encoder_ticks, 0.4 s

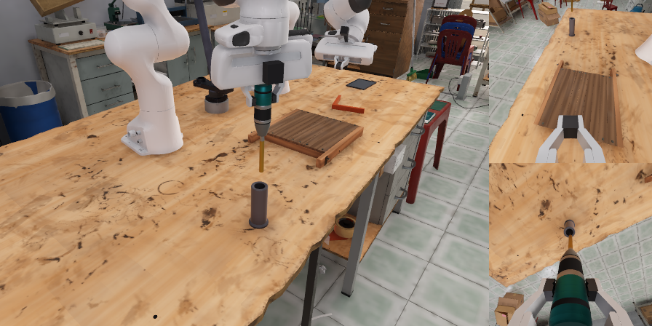R joints -13 -4 -3 126 0 58 -165, 557 -500 314, 0 1 -100, 51 86 1, 35. L joints -1 -7 18 152 94 52 42, 459 124 230, 15 -85 -50, -98 -17 0, 0. Camera 935 -1072 560, -51 70 -50, 80 59 0
1899,2003,2018,3481,2053,2713,167,35,2037,1966,2258,3776,3119,2643,2521,0

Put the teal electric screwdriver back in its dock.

1897,2015,2014,3497,2048,2682,154,0,2037,1966,2258,3776,3120,2643,2520,0
